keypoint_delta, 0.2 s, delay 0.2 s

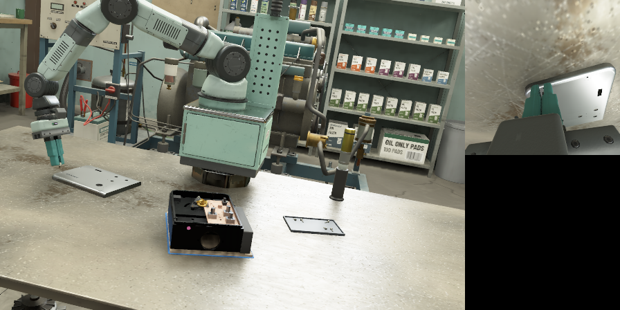R -455 460 1394, 30 94 -18, 57 -3 82, 6. Camera 501, 4 26 97, 99 -14 0

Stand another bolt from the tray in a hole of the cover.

R505505497503499506497499496
